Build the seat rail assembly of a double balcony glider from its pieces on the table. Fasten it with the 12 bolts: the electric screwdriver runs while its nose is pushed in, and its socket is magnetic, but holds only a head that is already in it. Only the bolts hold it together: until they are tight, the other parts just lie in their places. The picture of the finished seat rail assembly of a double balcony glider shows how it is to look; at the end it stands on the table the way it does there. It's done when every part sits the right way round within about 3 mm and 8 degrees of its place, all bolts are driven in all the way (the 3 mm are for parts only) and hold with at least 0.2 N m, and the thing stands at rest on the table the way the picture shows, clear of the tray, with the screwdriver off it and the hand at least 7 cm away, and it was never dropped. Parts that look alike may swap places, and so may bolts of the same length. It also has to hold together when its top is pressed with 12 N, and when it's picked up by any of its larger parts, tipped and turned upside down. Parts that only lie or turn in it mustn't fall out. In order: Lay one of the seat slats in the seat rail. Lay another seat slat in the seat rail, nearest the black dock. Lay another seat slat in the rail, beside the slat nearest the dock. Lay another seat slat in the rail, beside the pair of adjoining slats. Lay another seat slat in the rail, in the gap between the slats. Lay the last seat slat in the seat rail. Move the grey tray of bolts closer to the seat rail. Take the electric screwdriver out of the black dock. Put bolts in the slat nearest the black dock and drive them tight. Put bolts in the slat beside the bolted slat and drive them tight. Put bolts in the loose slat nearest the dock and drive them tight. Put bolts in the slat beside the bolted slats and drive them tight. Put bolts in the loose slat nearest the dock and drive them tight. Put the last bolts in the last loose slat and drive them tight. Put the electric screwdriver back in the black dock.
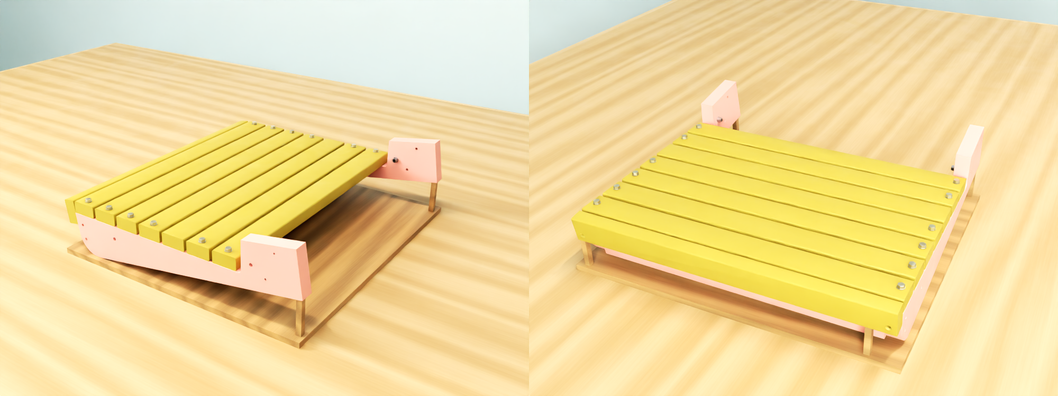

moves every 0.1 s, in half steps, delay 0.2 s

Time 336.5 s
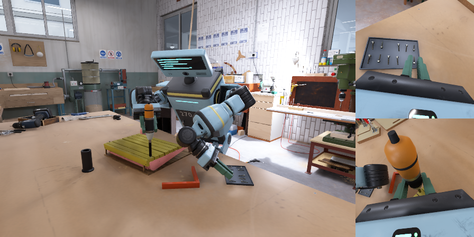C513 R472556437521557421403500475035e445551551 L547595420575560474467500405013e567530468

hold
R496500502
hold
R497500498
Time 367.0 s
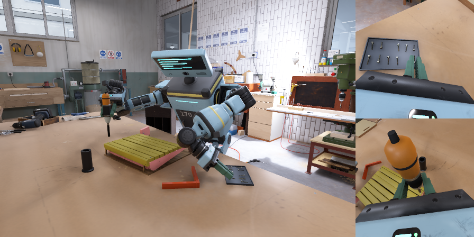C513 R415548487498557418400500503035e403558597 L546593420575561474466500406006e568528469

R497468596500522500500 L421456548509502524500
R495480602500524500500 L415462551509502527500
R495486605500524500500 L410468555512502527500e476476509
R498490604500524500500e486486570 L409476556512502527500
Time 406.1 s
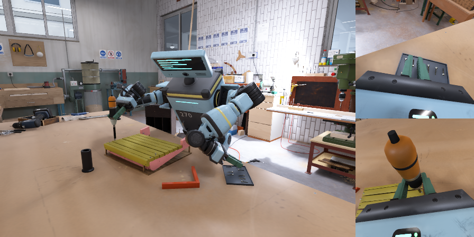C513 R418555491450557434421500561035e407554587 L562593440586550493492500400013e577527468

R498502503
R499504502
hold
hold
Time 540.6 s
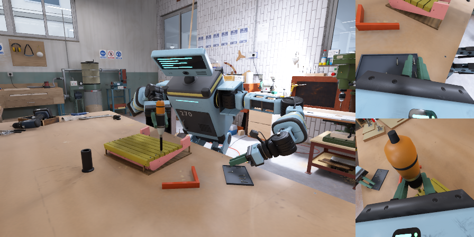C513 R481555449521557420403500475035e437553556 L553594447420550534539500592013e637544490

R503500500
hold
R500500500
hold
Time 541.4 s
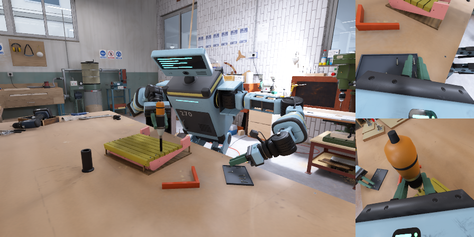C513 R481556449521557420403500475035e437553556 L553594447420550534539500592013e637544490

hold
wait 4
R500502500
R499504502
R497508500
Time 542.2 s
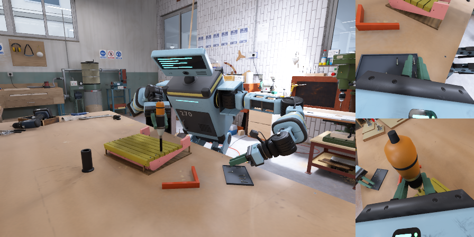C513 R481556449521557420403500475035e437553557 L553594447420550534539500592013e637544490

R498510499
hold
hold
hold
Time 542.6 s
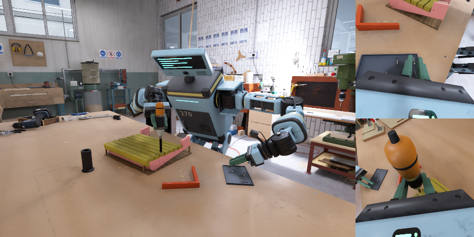C513 R481556449521556420403500475035e437554557 L554594447420550534539500592013e637544490

hold
R500504500
R501502498
hold
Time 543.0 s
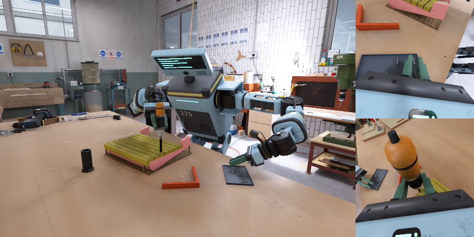C513 R481556449521556420403500475035e437554557 L554594447420550534539500592013e637544490

R500502500
R500502500500498500500
hold
hold
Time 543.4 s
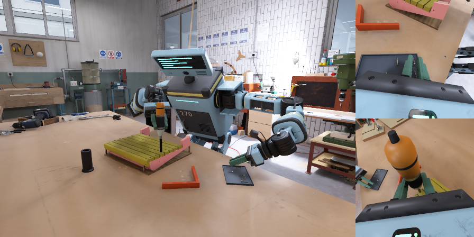C513 R481556449521556420403500475035e437554557 L554594447420550534539500592013e637544490

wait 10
R498502499
R497500498
hold
R500500497
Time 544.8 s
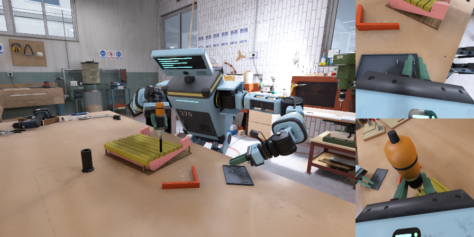C513 R481556449521556420403500474035e437554557 L554594447420550534539500592013e637544490

R502498497
R504498498
R504498501
R503500502
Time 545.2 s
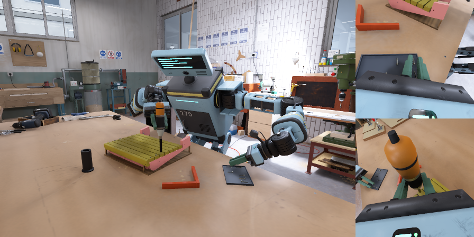C513 R481556448521557420403500474035e437553556 L553594447420550534539500592013e637544490

R502500504
R502498504
R499500504
R498500503
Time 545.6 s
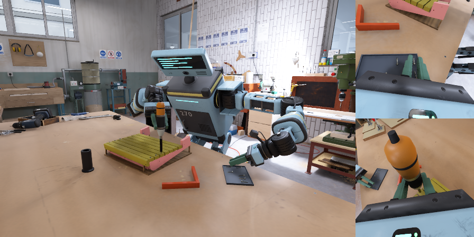C513 R482556449521556420403499474035e437554557 L553594447420550534539500592013e637544490

R494500501
R496500499
R497500498
R498500496
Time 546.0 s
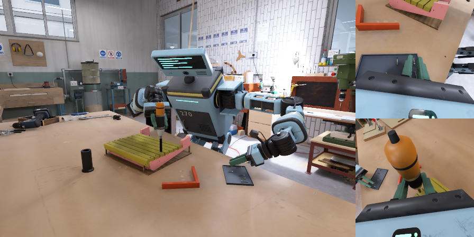C513 R481556449521556420403500474035e436554557 L554594447420550534539500592013e637544490

hold
R501500498
R504500498
hold
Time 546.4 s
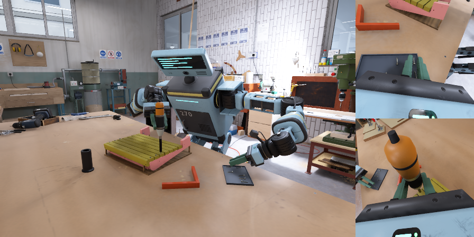C513 R481556449521556420403500474035e437554557 L554594447420550534539500592013e637544490

R503500500
R503500502
R502500504
R498500503
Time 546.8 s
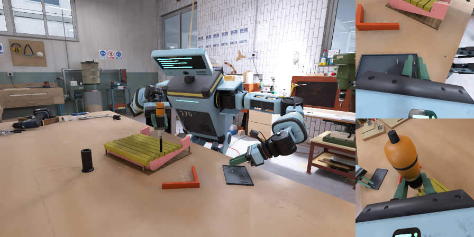C513 R482556449521556420403499474035e437553556 L553594447420550534539500592013e637544490

hold
R497500500
hold
R497500498
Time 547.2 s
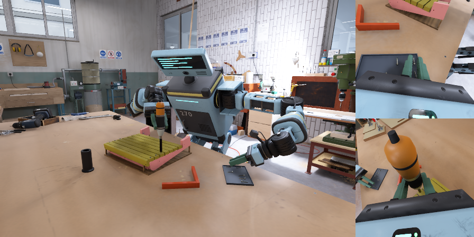C513 R481556449521556420403500474035e436554557 L553594447420550534539500592013e637544490

R500500497
hold
R503500500
hold
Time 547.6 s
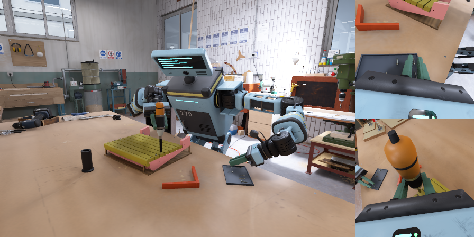C513 R481556449521556420403500474035e437554557 L554594447420550534539500592013e637544490

R502500501
R500500503
hold
R499500502
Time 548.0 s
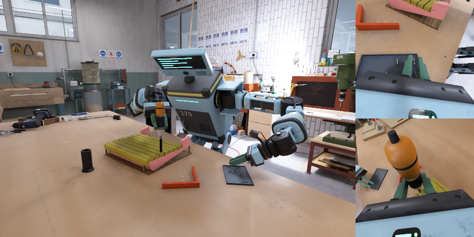C513 R481556449521556420403499474035e437554557 L553594447420550534539500592013e637544490

R498500499
hold
hold
hold
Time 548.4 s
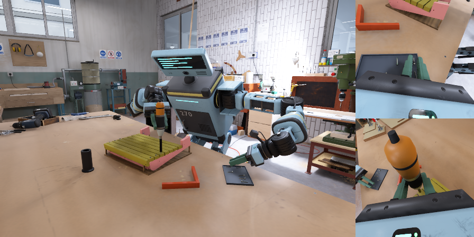C513 R481556449521556420403500474035e437554557 L554594447420550534539500592013e637544490

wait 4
Re507508498
hold
R500502500
R500506500
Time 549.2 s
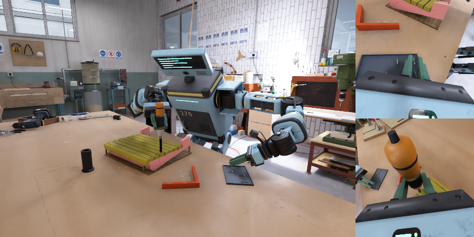C513 R481556449521556420403500474035e437555557 L553594447420550534539500592013e637544490

R500510500
hold
hold
hold
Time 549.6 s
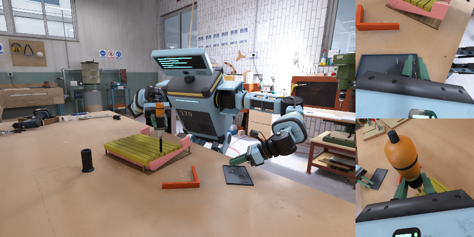C513 R481557449521556420403500474035e437555557 L554594447420550534539500592013e637544490

R500508500
hold
hold
hold
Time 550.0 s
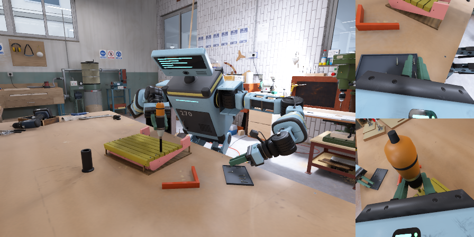C513 R481557449521556420403499474035e437555557 L554594447420550534539500592013e637544490

R498510499
hold
hold
hold
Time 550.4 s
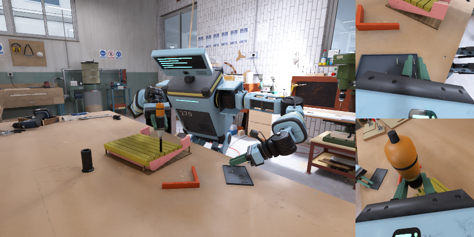C513 R481557449521556420403500474035e437556557 L554594447420550534539500592013e637544490

hold
hold
R500510500
hold
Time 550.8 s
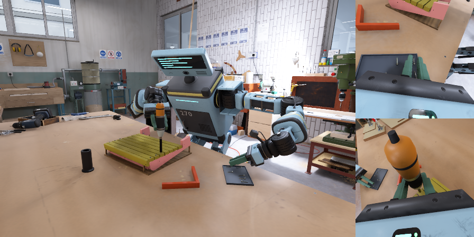C513 R481557449521556420403500474035e437556557 L554594447420550534539500592013e637544490

hold
hold
hold
hold
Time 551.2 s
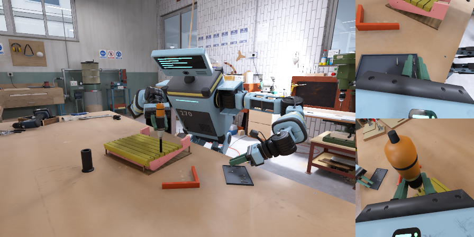C513 R481557449521555420403499474035e437556557 L554594447420550534539500592013e637544490

hold
hold
hold
hold
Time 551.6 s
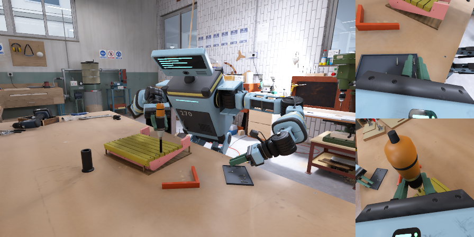C513 R481557449521556420403500474035e437556557 L554594447420550534539500592013e637544490

hold
R500508497
R500510497
R500510500
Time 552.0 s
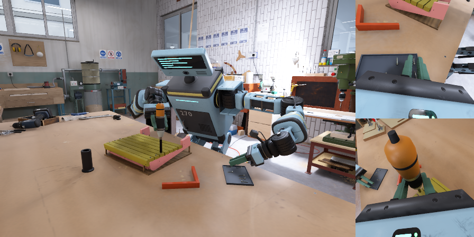C513 R481558449521556420403500474035e437556557 L554594447420550534539500592013e637544490

hold
hold
hold
R500510497
